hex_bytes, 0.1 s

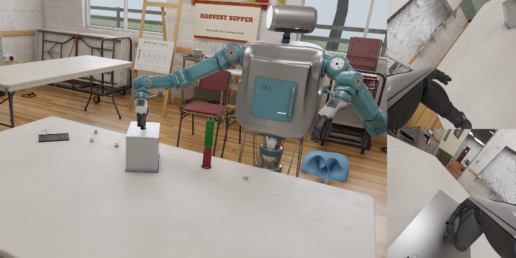R -191 536 1480, 7 99 -8, -3 -8 -100, 0, tips 17 35 107, 19 55 108, 7 45 63. L 504 411 1205, 0 100 1, 72 -1 69, 96, tips 15 12 123, 21 -106 124, 4 -106 125. Base. Camera 1459, 2 33 94, 100 -7 0

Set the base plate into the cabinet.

800800800800800800EC77FF7D28007F38457F38007F281A800800800800800800000800800800800800800800800800800800800
